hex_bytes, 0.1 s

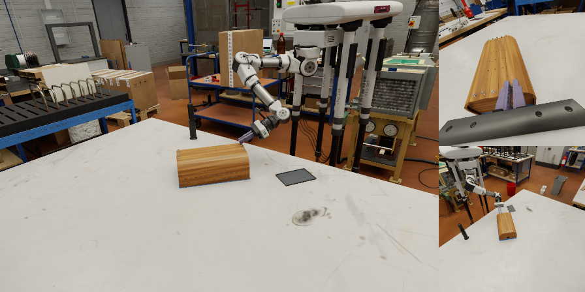R 75 531 1181, -88 45 -13, -15 0 99, 6. Base. Camera 661, -2 42 90, 100 5 0

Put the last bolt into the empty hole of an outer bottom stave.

800800800800800800CEE800800800
